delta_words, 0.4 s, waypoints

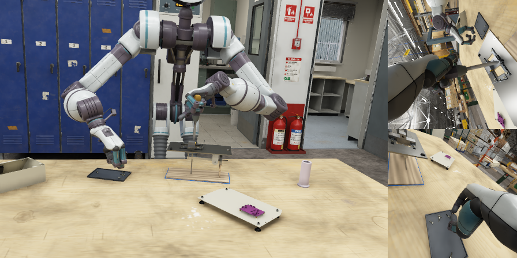R -271 485 1269, 10 99 8, 67 0 -74, 0, tips 24 46 133, 27 71 135, 9 55 93. L 44 263 1325, 20 41 -89, 96 8 25, 0, tips 84 -118 98, 31 -41 85, 7 -41 73. Base. Camera 532, 2 24 97, 100 -6 0

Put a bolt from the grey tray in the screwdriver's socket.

R right 0t500500500i500499500m500500499 L down 1 near 1 tipaway 0t500500501i500499495m500494497 B500500500
